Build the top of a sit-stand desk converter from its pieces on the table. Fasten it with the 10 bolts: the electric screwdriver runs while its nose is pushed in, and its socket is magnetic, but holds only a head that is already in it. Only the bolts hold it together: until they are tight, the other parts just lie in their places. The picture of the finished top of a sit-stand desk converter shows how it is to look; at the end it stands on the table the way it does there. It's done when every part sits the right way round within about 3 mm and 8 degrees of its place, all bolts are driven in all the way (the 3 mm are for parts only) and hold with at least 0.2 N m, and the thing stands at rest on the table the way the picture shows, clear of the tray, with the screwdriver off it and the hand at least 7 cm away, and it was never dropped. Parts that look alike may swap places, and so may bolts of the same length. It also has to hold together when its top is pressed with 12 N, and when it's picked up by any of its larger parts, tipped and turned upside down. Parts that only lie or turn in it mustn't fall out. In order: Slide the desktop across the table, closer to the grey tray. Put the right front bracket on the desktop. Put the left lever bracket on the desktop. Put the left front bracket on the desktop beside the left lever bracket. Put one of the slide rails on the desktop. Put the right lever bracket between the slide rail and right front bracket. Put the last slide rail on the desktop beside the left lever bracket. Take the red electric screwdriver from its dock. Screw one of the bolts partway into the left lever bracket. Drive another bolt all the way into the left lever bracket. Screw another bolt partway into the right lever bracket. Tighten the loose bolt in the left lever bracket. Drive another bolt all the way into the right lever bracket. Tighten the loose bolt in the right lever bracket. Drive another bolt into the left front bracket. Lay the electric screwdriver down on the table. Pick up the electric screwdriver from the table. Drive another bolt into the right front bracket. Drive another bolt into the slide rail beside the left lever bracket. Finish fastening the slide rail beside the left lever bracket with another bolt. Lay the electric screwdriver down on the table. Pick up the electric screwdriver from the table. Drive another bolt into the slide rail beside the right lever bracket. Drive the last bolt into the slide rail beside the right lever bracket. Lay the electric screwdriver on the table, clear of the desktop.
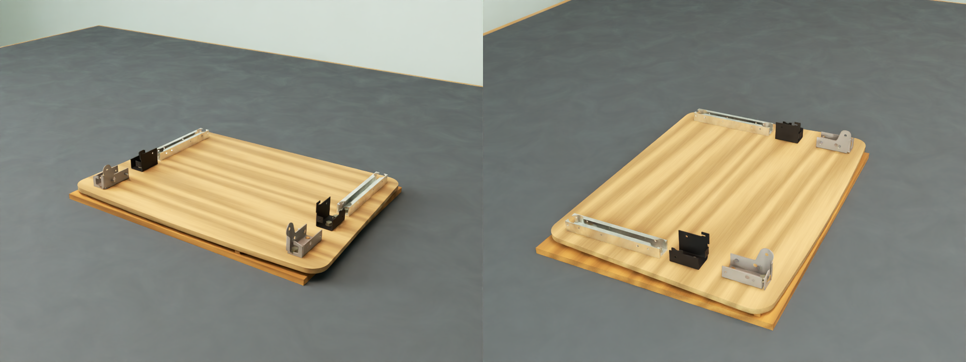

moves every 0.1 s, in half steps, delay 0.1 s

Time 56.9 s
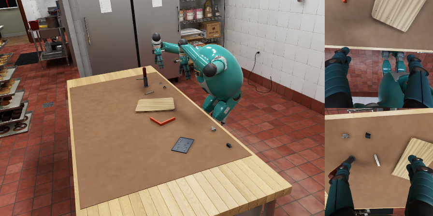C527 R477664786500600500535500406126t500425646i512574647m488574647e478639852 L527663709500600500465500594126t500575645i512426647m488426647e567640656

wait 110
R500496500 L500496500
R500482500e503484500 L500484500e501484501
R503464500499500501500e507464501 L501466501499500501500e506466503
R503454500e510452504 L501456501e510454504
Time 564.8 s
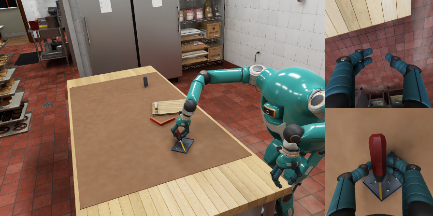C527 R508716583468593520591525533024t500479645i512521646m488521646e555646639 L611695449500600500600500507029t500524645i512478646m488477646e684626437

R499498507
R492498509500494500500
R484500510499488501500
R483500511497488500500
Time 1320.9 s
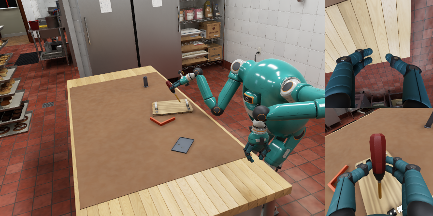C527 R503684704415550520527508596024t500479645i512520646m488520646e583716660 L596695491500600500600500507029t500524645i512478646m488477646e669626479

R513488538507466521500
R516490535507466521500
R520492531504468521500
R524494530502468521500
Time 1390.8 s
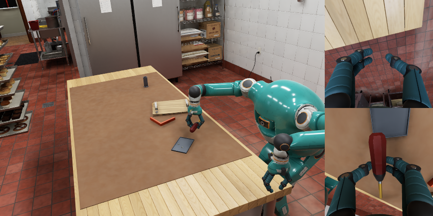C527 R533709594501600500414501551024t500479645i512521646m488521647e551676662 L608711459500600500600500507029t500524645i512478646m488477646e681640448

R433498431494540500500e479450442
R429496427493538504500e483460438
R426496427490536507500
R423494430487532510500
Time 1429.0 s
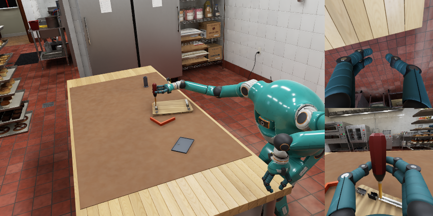C527 R471690700410501457457500590024t500479645i512521646m488520647e593702702 L608711459500600500600500507029t500524645i512478646m488477646e681640448

R501502499
R501502499
R500502500
R500502500
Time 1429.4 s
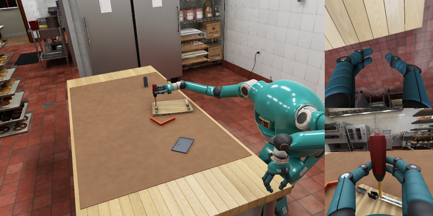C527 R471691700410501457457500590024t500479645i512521646m488520647e593702701 L608711459500600500600500507029t500524645i512478646m488477646e681640448

R500502500
R500502500
R500502500
R501502499
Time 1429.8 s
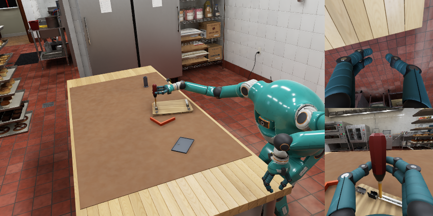C527 R471692700410501457457500590024t500479645i512521646m488520647e593702701 L608711459500600500600500507029t500524645i512478646m488477646e681640448

R501502499
R500502500
R500504500
hold
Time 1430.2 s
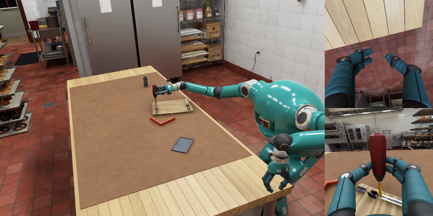C527 R471692700410501457457500590024t500479645i512521646m488520647e593703701 L608711459500600500600500507029t500524645i512478646m488477646e681640448

R500498500
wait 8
R500500500t500526489i500480492m500479492
R500502500t500528487i500478491m500477491
R500504500
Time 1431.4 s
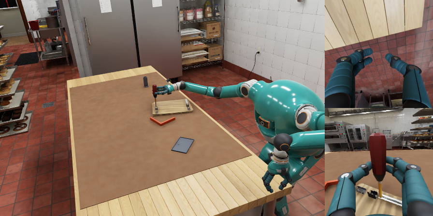C527 R471692700410501457457500590024t500479645i512521646m488520647e593703701 L608711459500600500600500507029t500524645i512478646m488477646e681640448

R500506500
hold
R500508500
hold
R500508500
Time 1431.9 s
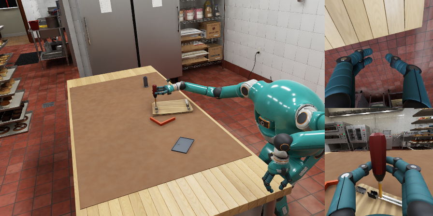C527 R471692700410501457457500590024t500479645i512520646m488520647e593703701 L608711459500600500600500507029t500524645i512478646m488477646e681640448

hold
hold
R500508500
hold
R501508501
R501510501
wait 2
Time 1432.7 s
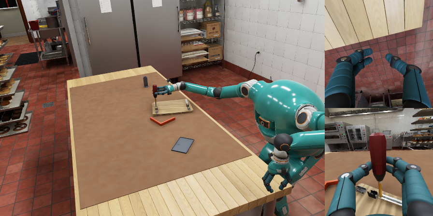C527 R471693700410500457457499590024t500479645i512520646m488520647e593703701 L608711459500600500600500507029t500524645i512478646m488477646e681640448

hold
hold
hold
hold
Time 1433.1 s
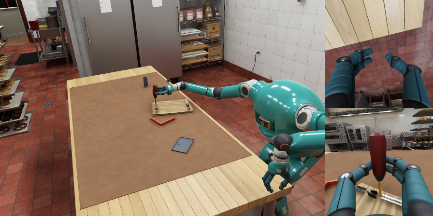C527 R471693700410500457457499590024t500479645i512520646m488520647e593703701 L608711459500600500600500507029t500524645i512478646m488477646e681640448

R500510500
hold
hold
hold
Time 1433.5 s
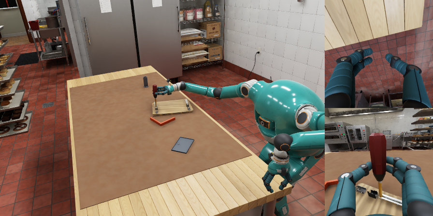C527 R471693700410500457457499590024t500479645i512520646m488520647e593703701 L608711459500600500600500507029t500524645i512478646m488477646e681640448

R499512501
hold
hold
hold
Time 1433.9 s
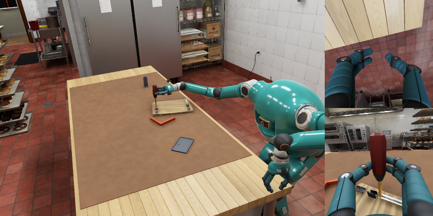C527 R471693700410500457457499590024t500479645i512520646m488520647e593704701 L608711459500600500600500507029t500524645i512478646m488477646e681640448

hold
hold
R500512500
hold
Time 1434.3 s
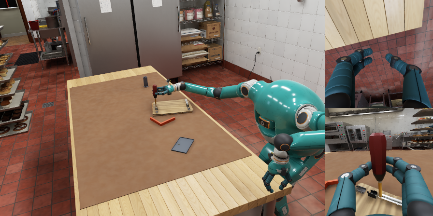C527 R471693700410500457457499590024t500479645i512520646m488520647e593704700 L608711459500600500600500507029t500524645i512478646m488477646e681640448

hold
hold
hold
R500512500
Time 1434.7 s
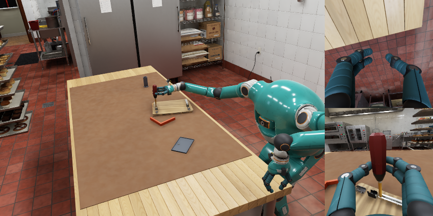C527 R471693700410500457457499590024t500479645i512520646m488520647e593704700 L608711459500600500600500507029t500524645i512478646m488477646e681640448

hold
hold
hold
R500512500
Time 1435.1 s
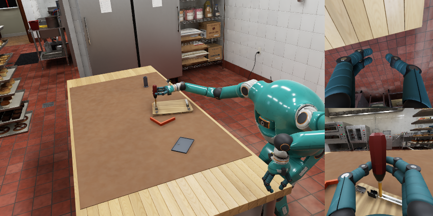C527 R471693700410500457457499590024t500479645i512520646m488520647e593704700 L608711459500600500600500507029t500524645i512478646m488477646e681640448

R500514500
hold
R500514500
hold
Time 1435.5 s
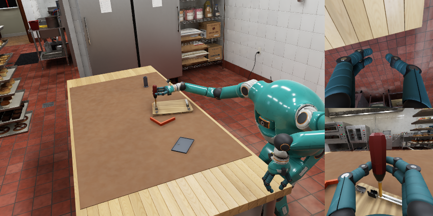C527 R471694700410500457457499590024t500479645i512520646m488520647e593704700 L608711459500600500600500507029t500524645i512478646m488477646e681640448

R500514500
hold
hold
hold
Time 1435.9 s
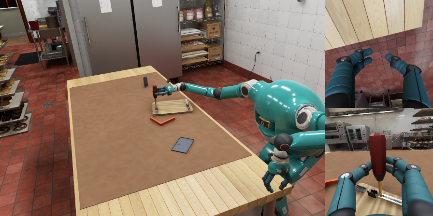C527 R471694700410500457457499590024t500479645i512520646m488520647e593704700 L608711459500600500600500507029t500524645i512478646m488477646e681640448

hold
hold
hold
Rt500525489i500474488m500473488
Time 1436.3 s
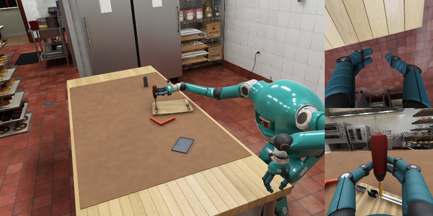C527 R471694699410500456456499590024t500482644i512523647m488523648e593704700 L608711459500600500600500507029t500524645i512478646m488477646e681640448

hold
Rt500527488i500476490m500475489
Rt500528487m500476490
hold
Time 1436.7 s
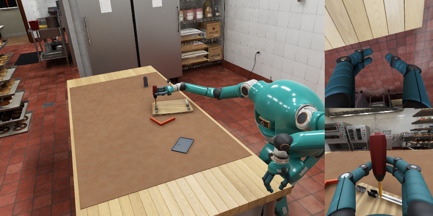C527 R471694700410500457457499590024t500480645i512521646m488521647e593704700 L608711459500600500600500507029t500524645i512478646m488477646e681640448

R500514500
hold
R500514500
hold
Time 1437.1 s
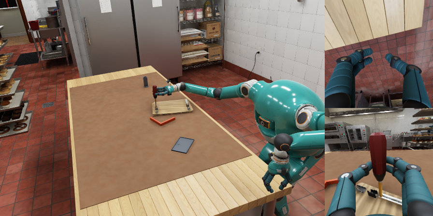C527 R471694700410500457457499590024t500480645i512521646m488521647e593704700 L608711459500600500600500507029t500524645i512478646m488477646e681640448

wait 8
Rt500527488i500478491
R500510500500498497500t500526489i500479492m500477491
R501506501t500525489m500478491
R500504503500496497500t500524490i500480493m500479492
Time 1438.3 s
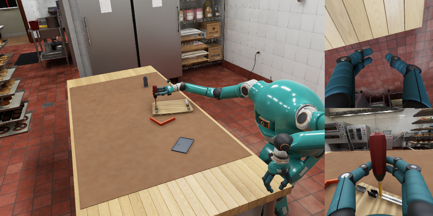C527 R471694700410500456456499590024t500479645i512521646m488521647e593704700 L608711459500600500600500507029t500524645i512478646m488477646e681640448

R499502501500494497500i500481493
R500500500
R500498500t500523490m500480492
R499496501500498500500
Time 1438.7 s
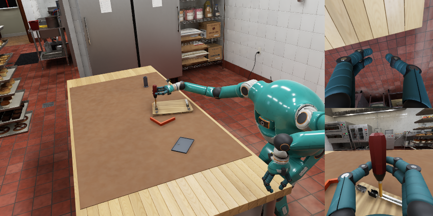C527 R471693700411501454454500589024t500479645i512521646m488521647e592702700 L608711459500600500600500507029t500524645i512478646m488477646e681640448

R499494501
R500494500500496500500i500482493
R501494499500496500500
R501494499500496500500
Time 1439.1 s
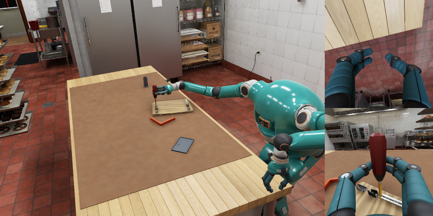C527 R471693700413502452452500587024t500479645i512521646m488521647e590702700 L608711459500600500600500507029t500524645i512478646m488477646e681640448

R500492500500496500500
R500492500500496500500t500523491
R500494500500496500500
R500488500500500500500
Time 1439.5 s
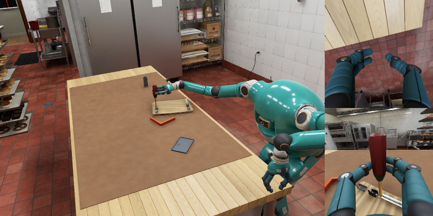C527 R471692700414502449449500586024t500479646i512520645m488520647e589700699 L608711459500600500600500507029t500524645i512478646m488477646e681640448

R501480499500504500500m500481493
R501478499
R500484500500502500500
R500490500
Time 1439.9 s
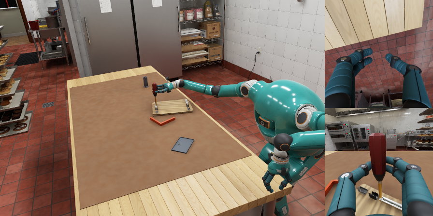C527 R471688700413502451451500587024t500479646i512520645m488520646e590699701 L608711459500600500600500507029t500524645i512478646m488477646e681640448

hold
hold
Rt500524490
hold
hold
Ri500483494
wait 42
Rt500524489
hold
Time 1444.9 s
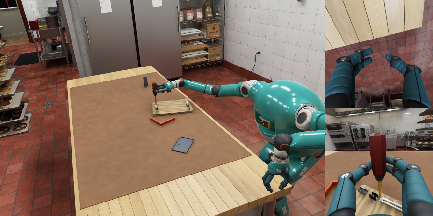C527 R471688700413502451451500587024t500479646i512520645m488520646e590699701 L608711459500600500600500507029t500524645i512478646m488477646e681640448

hold
Rt500524490
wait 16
Ri500483495
hold
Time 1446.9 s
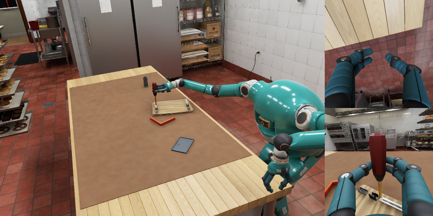C527 R471688700413502451451500587024t500479646i512521646m488520646e590699701 L608711459500600500600500507029t500524645i512478646m488477646e681640448

Ri500483494
hold
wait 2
R500494500
R500476497
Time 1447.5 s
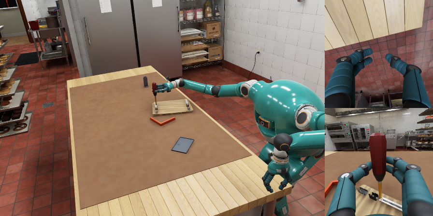C527 R471688700413502451451500587024t500479646i512521646m488520647e590699701 L608711459500600500600500507029t500524645i512478646m488477646e681640448

R497460492501500499500
R490460465506504491500
R481472434508506483500
R481484419510506482500e507438524
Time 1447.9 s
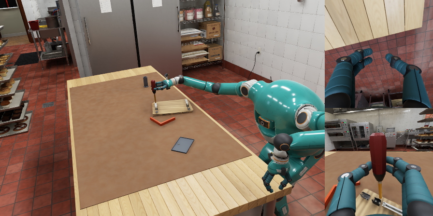C527 R468681692412509453453500588024t500479646i512521646m488520647e591692704 L608711459500600500600500507029t500524645i512478646m488477646e681640448

R481494419510506482500
R486500427510506482500
R488500432508506483500
R490502436507506484500
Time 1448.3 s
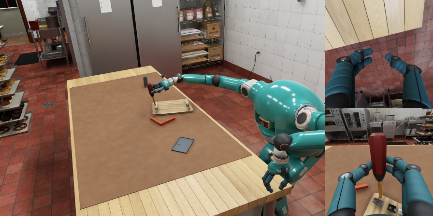C527 R465681676412524458457499590024t500479646i512521646m488520647e590675707 L608711459500600500600500507029t500524645i512478646m488477646e681640448

R491502441507506484500
R493500445507504484500
R494500449506504486500
R496500451506504486500e477470480
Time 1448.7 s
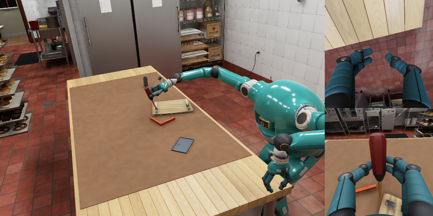C527 R463682663414536463460500592024t500479646i512521646m488520647e585658703 L608711459500600500600500507029t500524645i512478646m488477646e681640448

R496502451506506486500
R494508446504506484500
R495504442506506483500
R498506439506506483500
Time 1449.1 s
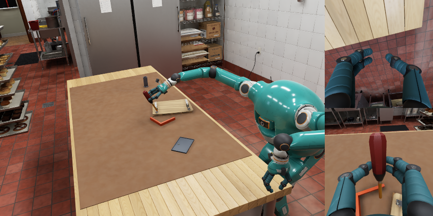C527 R462684652418548468464500593024t500479646i512521646m488520647e579662699 L608711459500600500600500507029t500524645i512478646m488477646e681640449

R498506436507506484500
R500508429507506482500
R501508419507506479500
R502512415508508477500
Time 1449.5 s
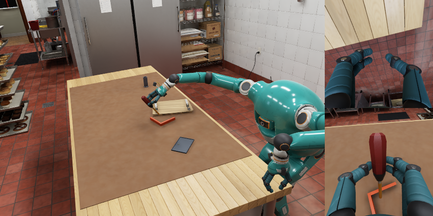C527 R462686637424560475469500595024t500479646i512521646m488520647e568669689 L608711459500600500600500507029t500524645i512478646m488477646e681640449

R505514412508508475500e442510425
R508516407507508473500
R511518404507508473500
R514522401507508473500
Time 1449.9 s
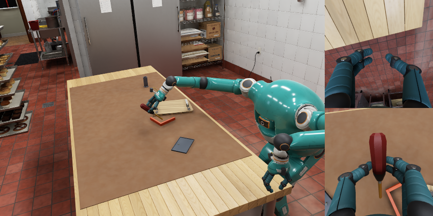C527 R464691617437576483475500597024t500479646i512521646m488520647e555671671 L608711459500600500600500507029t500524645i512478646m488477646e681640448

R517520401507508473500
R518520400507508473500
R519522398506510475500
R521522399506510475500e481482388
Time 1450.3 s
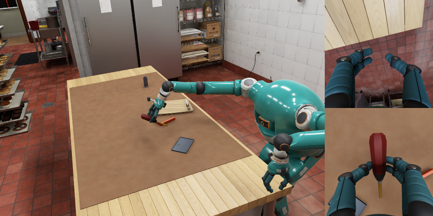C527 R467696595453588491481500598024t500479646i512521646m488520647e547670648 L608711459500600500600500507029t500524645i512478646m488477646e681640448

R521524402506508475500
R521528408504508476500
R519536418503506480500
R512544448501504487500
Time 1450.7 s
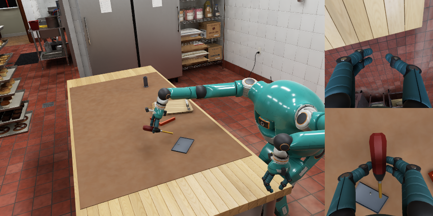C527 R472703575469595496487500599024t500479646i512521646m488520647e547666623 L608711459500600500600500507029t500524645i512478646m488477646e681640449

R507548476501502493500
R503540494
R501528499
R500514500
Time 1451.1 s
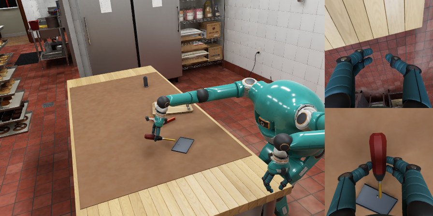C527 R473712572472596497488500599024t500479646i512521646m488520647e547670619 L608711459500600500600500507029t500524645i512478646m488477646e681640449

hold
hold
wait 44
R503498500
R504500501
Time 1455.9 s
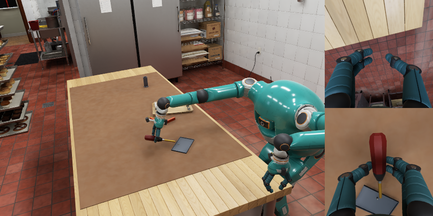C527 R473713572472596497488500599024t500479646i512521646m488520647e547670619 L608711459500600500600500507029t500524645i512478646m488477646e681640449

R507502501
R513504501
R516506501
R516506501
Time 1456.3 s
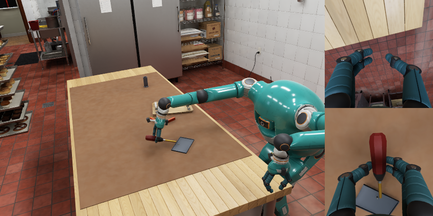C527 R475714572472596497488500599024t500479646i512521646m488520647e547673622 L608711459500600500600500507029t500524645i512478646m488477646e681640449

R516506501
R516508501
R511508497e500504511
R507506493
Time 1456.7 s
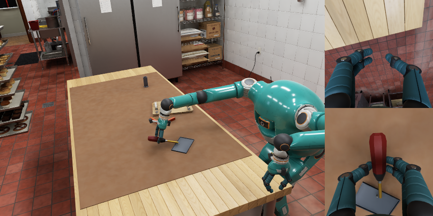C527 R478716572472596497488500599024t500479646i512521646m488520647e547675626 L608711459500600500600500507029t500524645i512478646m488477646e681640449

R504502490
R503500492
R500500494
R500498497
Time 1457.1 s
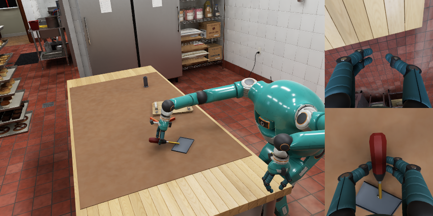C527 R479716570472596497488500599024t500479646i512521646m488520647e547675624 L608711459500600500600500507029t500524645i512478646m488477646e681640449

R500496500
R500492503
R497488500
R496482493500496500500
